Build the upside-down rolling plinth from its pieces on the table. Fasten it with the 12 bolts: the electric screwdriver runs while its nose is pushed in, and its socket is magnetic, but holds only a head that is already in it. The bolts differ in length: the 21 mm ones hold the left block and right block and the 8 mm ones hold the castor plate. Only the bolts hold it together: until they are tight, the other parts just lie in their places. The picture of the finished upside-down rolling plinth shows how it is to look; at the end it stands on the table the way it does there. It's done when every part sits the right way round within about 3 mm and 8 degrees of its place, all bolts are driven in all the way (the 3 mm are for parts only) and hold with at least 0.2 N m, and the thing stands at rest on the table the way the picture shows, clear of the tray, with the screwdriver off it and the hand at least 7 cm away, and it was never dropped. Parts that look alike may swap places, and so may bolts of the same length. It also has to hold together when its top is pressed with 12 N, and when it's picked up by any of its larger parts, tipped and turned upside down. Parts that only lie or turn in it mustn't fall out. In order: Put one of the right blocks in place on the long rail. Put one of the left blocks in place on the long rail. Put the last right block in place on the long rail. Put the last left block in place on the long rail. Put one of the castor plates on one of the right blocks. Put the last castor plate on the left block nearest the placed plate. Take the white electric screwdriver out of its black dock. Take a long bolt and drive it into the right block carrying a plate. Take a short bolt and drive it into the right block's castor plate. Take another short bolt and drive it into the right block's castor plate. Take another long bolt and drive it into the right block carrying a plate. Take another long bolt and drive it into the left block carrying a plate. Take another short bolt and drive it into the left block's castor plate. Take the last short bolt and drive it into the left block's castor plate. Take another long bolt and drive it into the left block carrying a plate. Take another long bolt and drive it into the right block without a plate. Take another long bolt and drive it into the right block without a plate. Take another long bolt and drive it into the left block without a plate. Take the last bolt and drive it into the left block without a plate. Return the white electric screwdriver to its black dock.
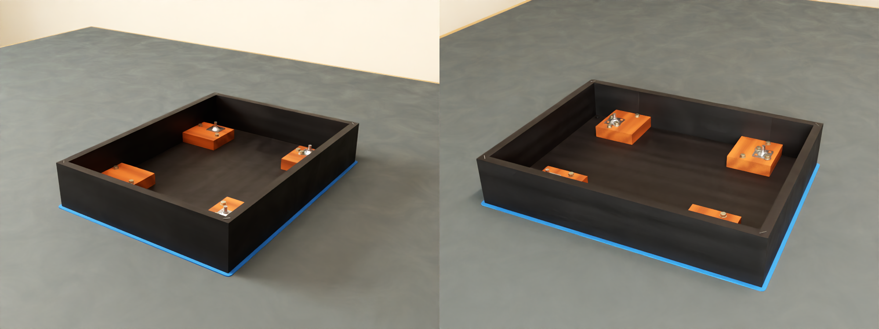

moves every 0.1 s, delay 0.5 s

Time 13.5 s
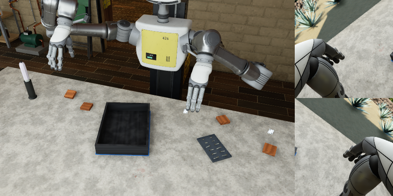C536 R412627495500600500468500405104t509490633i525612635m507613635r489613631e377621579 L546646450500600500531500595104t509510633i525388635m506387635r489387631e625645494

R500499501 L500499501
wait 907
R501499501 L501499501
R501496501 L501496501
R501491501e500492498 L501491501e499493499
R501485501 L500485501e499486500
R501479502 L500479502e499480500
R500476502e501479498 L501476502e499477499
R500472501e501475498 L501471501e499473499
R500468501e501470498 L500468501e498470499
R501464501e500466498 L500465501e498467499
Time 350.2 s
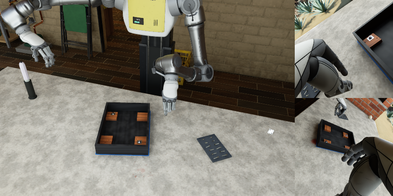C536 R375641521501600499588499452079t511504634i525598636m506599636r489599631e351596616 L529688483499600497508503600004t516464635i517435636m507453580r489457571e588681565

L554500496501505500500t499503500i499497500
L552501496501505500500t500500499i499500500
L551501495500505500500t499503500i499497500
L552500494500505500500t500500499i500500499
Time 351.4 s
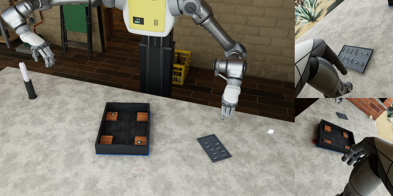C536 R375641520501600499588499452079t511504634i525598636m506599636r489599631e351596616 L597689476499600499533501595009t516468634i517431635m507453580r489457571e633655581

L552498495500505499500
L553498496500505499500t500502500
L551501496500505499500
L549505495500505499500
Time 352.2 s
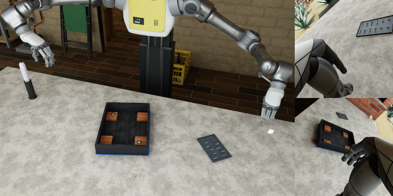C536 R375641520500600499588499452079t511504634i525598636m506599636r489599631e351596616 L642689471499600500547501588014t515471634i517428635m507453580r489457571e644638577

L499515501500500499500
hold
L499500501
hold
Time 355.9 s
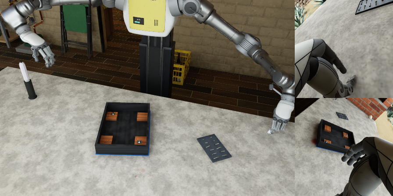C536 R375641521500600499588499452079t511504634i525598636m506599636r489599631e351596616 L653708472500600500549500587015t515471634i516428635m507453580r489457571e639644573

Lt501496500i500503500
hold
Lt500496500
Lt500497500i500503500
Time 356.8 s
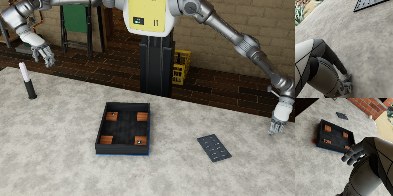C536 R375641520500600499588499452079t511504634i525598636m506599636r489599631e351596616 L653710472500600500548500588008t516467634i516431635m507453580r489457571e638645573

Lt500496500i500505500
Lt501496500i501506500
Lt500499499i500502499
Lt501496498i501505498m500500498r500499498
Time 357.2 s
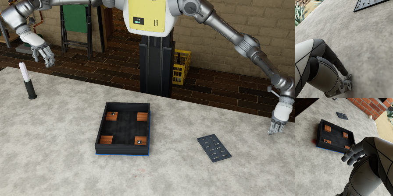C536 R375641520500600499588499452079t511504634i525598636m506599636r489599631e351596616 L653710472500600500548500588002t516462634i517436636m507453580r489457571e638645573

L500500501500500499500m500500497r500500497
L500499500503500498500t501494499i501506499m500500496r500500497
L500499500507500496500m500500497r500500497
L499499498511500494500m500500497
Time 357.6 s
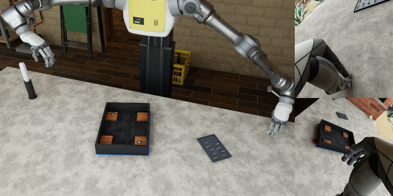C536 R375641520500600499588499452079t511504634i525598636m506599636r489599631e351596616 L653710472500600500548500588000t517460635i518439636m507453580r489457571e638645573

L498500498514500492500t500495499r500499498
L499501498515500492500t500495499
L499501499515500492500m500500499
L499501499515500491500
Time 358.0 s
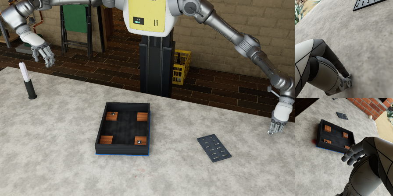C536 R375641521500600499588499452079t511504634i525598636m506599636r489599631e351596616 L653710472503600505548494587000t517459634i518440636m507453576r489457568e639644571

L499502499516500491500
L499502499516500491500
L500502500515500491500
L500502499515500492500
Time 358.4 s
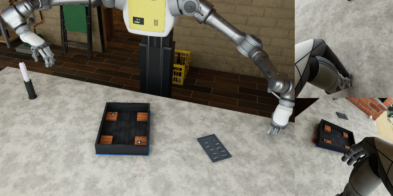C536 R375641520500600499588499452079t511504634i525598636m506599636r489599631e351596616 L652709471514596525546471584000t517459635i518440636m507453574r489456566e638639561

L499502499515500492500i500504498
L498501499513500493500
L498500500509501494500i500503499
L499499500505501496500
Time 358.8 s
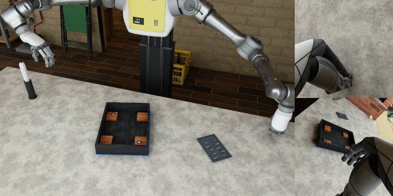C536 R375641520500600499588499452079t511504634i525598636m506599636r489599631e351596616 L653709471526585546541447575000t517460635i518441636m507453574r489456566e632637548

hold
hold
hold
hold
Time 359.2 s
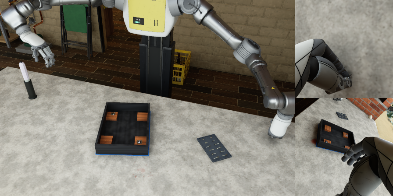C536 R375641520500600499588499452079t511504634i525598636m506599636r489599631e351596616 L653709471532573560535432564000t517460635i518441635m507453574r489456566e626636538

hold
Lt500496499
L498498499t500499500i500501500
L497497496t500501500i500499500
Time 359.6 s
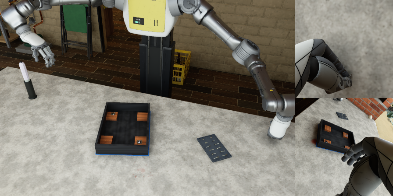C536 R375641521500600499588499452079t511504634i525598636m506599636r489599631e350596616 L653709471535570562534429562000t517459635i517441636m507453574r489456566e623636535

L495497492
L493497489t500501500i500498500
L492492490t499503500i499496500m500500502r500501502
L494486492499500500500t500500499i500499500r500501504
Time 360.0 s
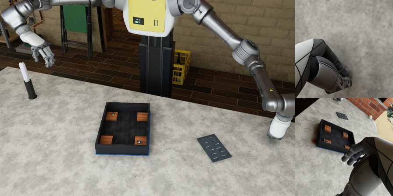C536 R375641520500600499588499452079t511504634i525598636m506599636r489599631e351596616 L652709471535570562534429562000t517459635i517441636m507453574r489456566e623636535

L498482497494500503500t500502500i500497500m500500502
L501480503489500507500t500501500i500499500m500500502r500500503
L503482507485500509500t500502500i500498500m500500502
L503486507483499509500m500500502
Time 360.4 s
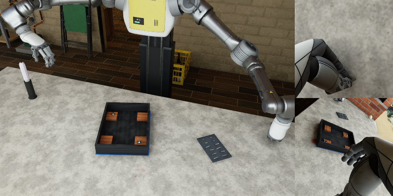C536 R375641520500600499588499452079t511504634i525598636m506599636r489599631e350596616 L650708467535570562534429562000t517460635i518440636m507453574r489456566e620635531

L503489507483499510500t500501500m500500502r500500501
L503489508483500510500m500500502
L504489508483500510500t500501500i499499500m500500502
L504489508483500510500
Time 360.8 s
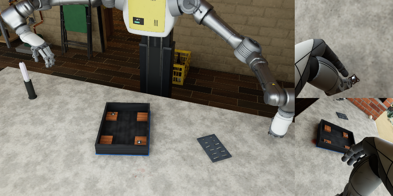C536 R375641521501600499588499452079t511504634i525598636m506599636r489599631e350596616 L649701465529581551539441571001t516462635i517437636m507453577r489457571e629633540

L504490508483500510500t500501500
L503491508483500510500i500499500
L503492507485499509500
L502493505488499507500
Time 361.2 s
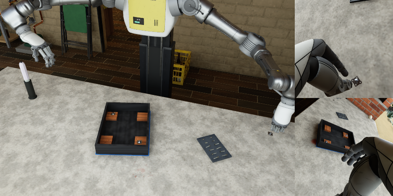C536 R375641520501600499588499452079t511504634i525598636m506599636r489599631e350596616 L650697467517594529545466582002t516463634i517436636m507453580r489457571e638634556

L501496503493500504500
hold
L500499501500500501500
hold
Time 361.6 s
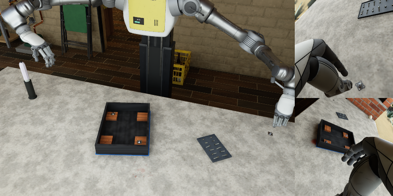C536 R375641521501600499588499452079t511504634i525598636m506599636r489599631e351596616 L651694469504600506548493587003t516464634i517435636m507453580r489457571e642638570

hold
hold
hold
hold
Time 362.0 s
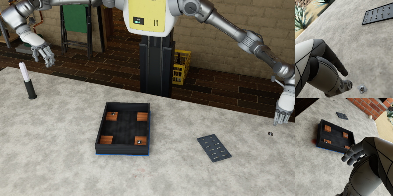C536 R375641520500600499588499452079t511504634i525598636m506599636r489599631e351596616 L651693469501600500548500588003t516464634i517435636m507453580r489457571e642640573

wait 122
L500497502500497500500
L501494502500491500500
L502493503500484500500
L502494504500475500500
L503496504500469500500
L503496504499467500500
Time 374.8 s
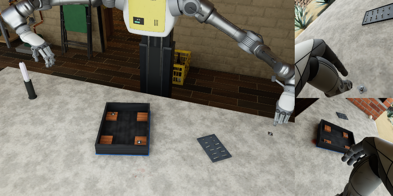C536 R375641520500600499588499452079t511504634i525598636m506599636r489599631e351596616 L651693469500600500547500588003t516464634i517435636m507453580r489457571e642640573

L503496504499468499500e486523507
L503496504500467499500
L503498503500467499500
L502500503500467499500
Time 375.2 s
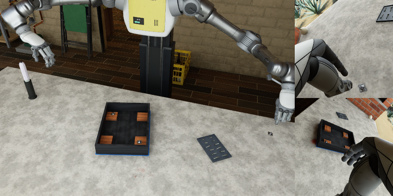C536 R375641521500600499588499452079t511504634i525598636m506599636r489599631e351596616 L652691470500600501515499599003t516464634i517435636m507453580r489457571e642642580

L502508503500471499500
L502524503500478499500
L501535503500487500500
L500533502500494500500
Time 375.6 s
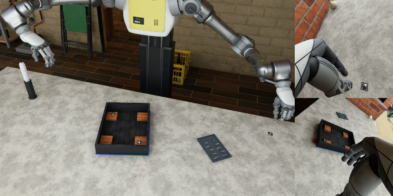C536 R375641520500600499588499452079t511504634i525598636m506599636r489599631e351596616 L654689472500600500467500594003t516464634i517435636m507453580r489457571e635652582

L500522501
L500510501
hold
hold
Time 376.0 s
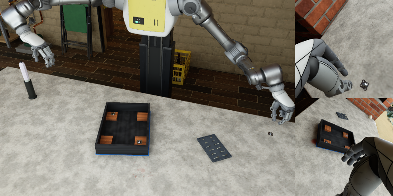C536 R375641520500600499588499452079t511504634i525598636m506599636r489599631e351596616 L654698473499600500438500578004t516464634i517435636m507453580r489457571e627661579

hold
hold
hold
hold
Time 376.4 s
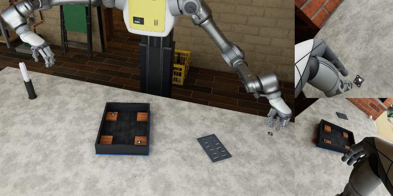C536 R375641521500600499588499452079t511504634i525598636m506599636r489599631e351596616 L654704473500600500437500577004t516464634i517435636m507453580r489457571e624663579

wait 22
L498501500
L494505498501501499500
L492508497
L493510497
L496510499
L499508500
L500505501
L500502501
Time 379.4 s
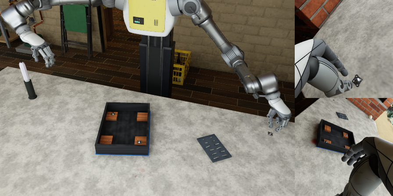C536 R375641521500600499588499452079t511504634i525598636m506599636r489599631e351596616 L653706472501600501437500578004t516464634i517435636m507453580r489457571e623664578

hold
hold
hold
hold
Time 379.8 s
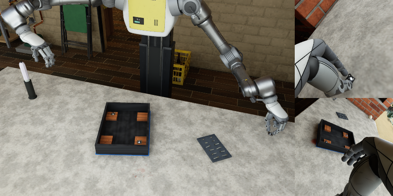C536 R375641520500600499588499452079t511504634i525598636m506599636r489599631e351596616 L651710471501600501437500578004t516464634i517435636m507453580r489457571e622665577

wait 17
Lt500497500i500503500
Lt501495500i501505500
Lt501495500i501506500
Lt501495500i500501500
Lt500499499i500503499
Lm500500499r500500499
Lt500499499i500503499
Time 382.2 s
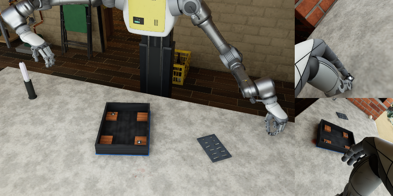C536 R375641520500600499588499452079t511504634i525598636m506599636r489599631e351596616 L651710471501600501437500578002t516463634i517436636m507453580r489457571e622665577

Lm500500498r500500498
L500498501
L500495501
L500492501
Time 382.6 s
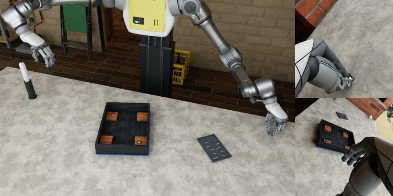C536 R375641521500600499588499452079t511504634i525598636m506599636r489599631e351596616 L651710471501600501437500578000t517459634i517440636m507453580r489457571e622665577

L500491501
L500492501
L500495501
hold
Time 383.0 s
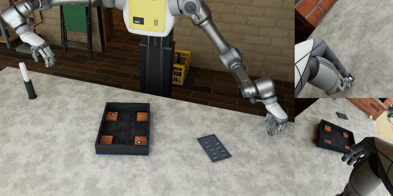C536 R375641520500600499588499452079t511504634i525598636m506599636r489599631e351596616 L651710471501600501437500578000t517459634i517441635m507453578r489457570e622665577

hold
hold
hold
hold
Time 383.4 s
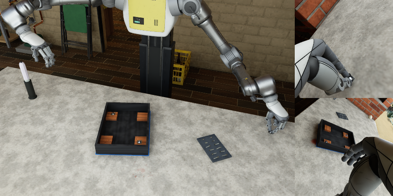C536 R375641520500600499588499452079t511504634i525598636m506599636r489599631e351596616 L651707471501600501437500578000t517459634i517441635m507453578r489457569e622665577

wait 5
L500492501
L499482501
L493472501
L484464499500502500500
L470469497500505500500e505495494
L456483496500508500500
L448495495501509501500
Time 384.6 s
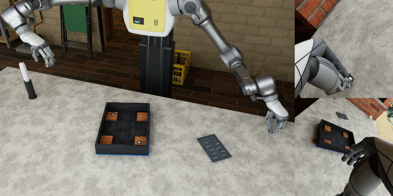C536 R375641520500600499588499452079t511504634i525598636m506599636r489599631e351596616 L651706471501600501437500578000t517459634i517441635m507453578r489457569e623664577

L445498494501509501500
L444498494500510501500
L444499496500510501500
L444499496500510500500
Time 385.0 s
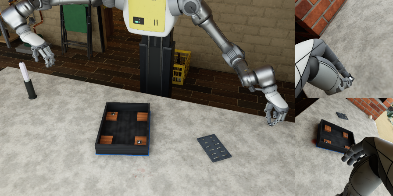C536 R375641521500600499588499452079t511504634i525598636m506599636r489599631e351596616 L642693470501600500441501581000t517459634i517441635m507453578r489457569e625663576

L445499496500509501500
L445498496500509501500e485506484
L445497496500510501500
L445497496500510501500
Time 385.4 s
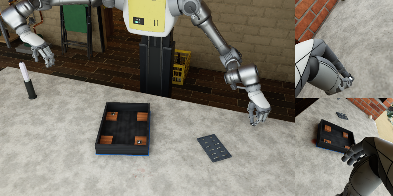C536 R375641520500600499588499452079t511504634i525598636m506599636r489599631e351596616 L618692468501600500453500588000t517459634i517441635m507453578r489457569e619667573

L446498496500509501500
L445499496500509500500
L445499496500510500500
L444498495500510501500
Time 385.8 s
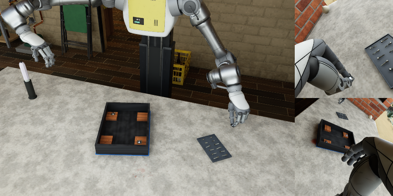C536 R375641520500600499588499452079t511504634i525598636m506599636r489599631e351596616 L594692466501600500466500594000t517459634i517441635m507453578r489457569e612670567

L444497494500509501500
L444496494500509501500e473500476
L445496495500510501500
L445498496500510501500
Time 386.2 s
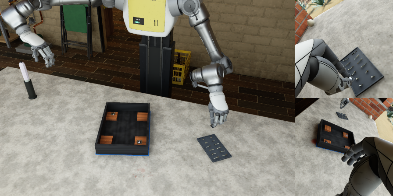C536 R375641521500600499588499452079t511504634i525598636m506599636r489599631e351596616 L571691463502600500479500598000t517459634i517441635m507453578r489457569e603673560

L445500496500509501500
L445499496500509501500
L445498495500510500500
L445498495500510500500
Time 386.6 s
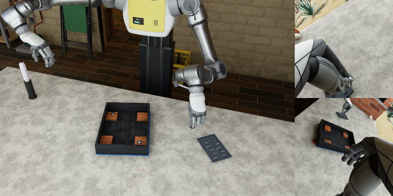C536 R375641520500600499588499452079t511504634i525598636m506599636r489599631e351596616 L547690461501600500493500600000t517459634i517441635m507453578r489457569e591673550

L445498496500509501500e469493481
L445498497499509501500
L446497496499509501500
L447497496500509501500
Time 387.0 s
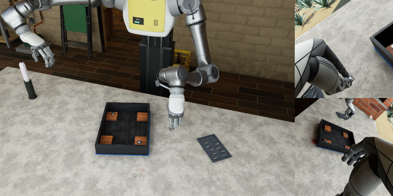C536 R375641521500600499588499452079t511504634i525598636m506599636r489599631e351596616 L523690459501600500506500600000t517459634i517441635m507453578r489457569e577673542

L447498496500510501500
L447499495499510501500
L446498496499509501500
L447500496500509501500e470478481
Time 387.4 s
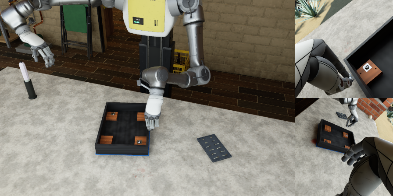C536 R375641521501600499588499452079t511504634i525598636m506599636r489599631e350596616 L499690456502600500520500598000t517459634i517441635m507453578r489457569e563670534

L449504496500509501500e479470474
L463512495499507501500e486476480
L480522497
L493527499500501502500
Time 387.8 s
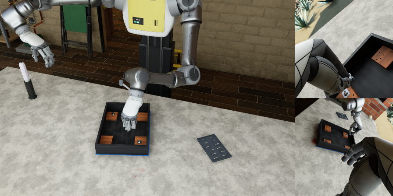C536 R375641521501600499588499452079t511504634i525598636m506599636r489599631e350596616 L475689454502600500534499594000t517459634i517441635m507453578r489457569e547664528

L500525500
L502517501
hold
hold
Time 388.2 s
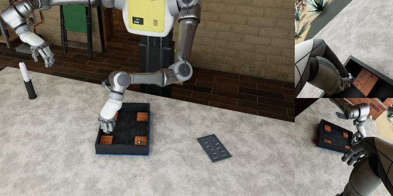C536 R375641520501600499588499452079t511504634i525598636m506599636r489599631e350596616 L456693452503600500544499590000t517459634i517441635m507453578r489457569e540656521

L502499500
hold
hold
hold
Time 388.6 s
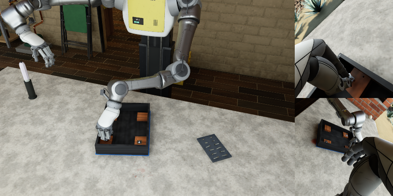C536 R375641521501600499588499452079t511504634i525598636m506599636r489599631e350595616 L455702452501600500545499589000t517459634i517441635m507453578r489457569e539658523

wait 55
L502501501497498501500
L502503502495496502500
L502504502
L501504501i500501500
L501502501500499500500t500499500
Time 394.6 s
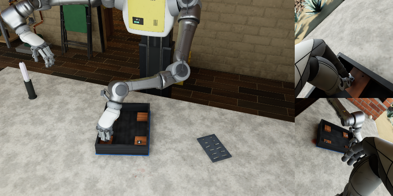C536 R375641521501600499588499452079t511504634i525598636m506599636r489599631e350596616 L455702452501600500545500589000t517459634i517441635m507453578r489457569e539658524

Lt500501500i500499500
Lt500502500i500498500
Lt499505500i499495500m500500501r500500501
Li499495500
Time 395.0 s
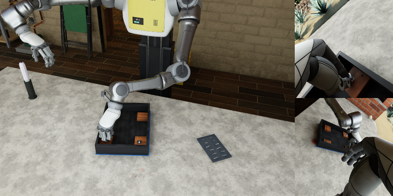C536 R375641521501600499588499452079t511504634i525598636m506599636r489599631e350596616 L455704452499600496542504591000t517459634i517440635m507453578r489457569e540660526

Lr500500502
Lm500500501r500500501
hold
hold
